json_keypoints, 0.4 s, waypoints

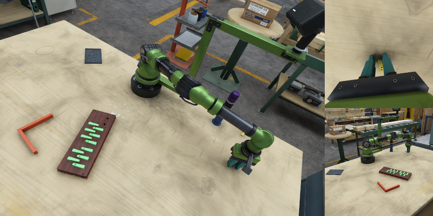R 143 568 772, 0 0 -100, 31 -95 0, 24. Camera 654 378 1460, -62 -24 -74, -53 83 18
{"arm": {"points": [143.3, 567.9, 892.0, 136.5, 589.0, 772.0, 150.1, 546.9, 772.0]}}

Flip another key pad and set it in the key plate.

{"arm": {"points": [143.7, 567.3, 890.0, 137.6, 586.3, 770.0, 149.8, 548.1, 770.0]}}
